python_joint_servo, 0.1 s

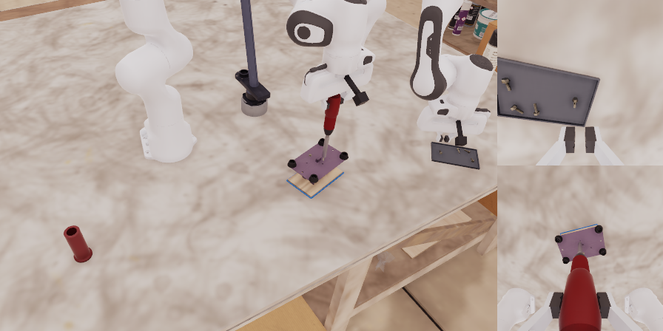R joints 26 -4 19 128 2 56 43, 426 -2 1060, 0 0 -100, 0 -100 0, 37. L joints -5 18 -2 144 10 20 -49, 514 424 823, -2 -5 -100, -53 -85 5, 11. Camera 1107 -635 1705, -63 34 -70, 48 88 0
right.servo_j([0.446, -0.075, 0.325, 2.240, 0.028, 0.971, 0.758])
right.gripper.move(0.037)
left.servo_j([-0.087, 0.310, -0.044, 2.506, 0.171, 0.354, -0.849])
left.gripper.move(0.011)

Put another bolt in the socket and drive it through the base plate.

right.servo_j([0.446, -0.077, 0.325, 2.239, 0.029, 0.972, 0.758])
right.gripper.move(0.027)
left.servo_j([-0.066, 0.318, -0.072, 2.509, 0.108, 0.321, -0.857])
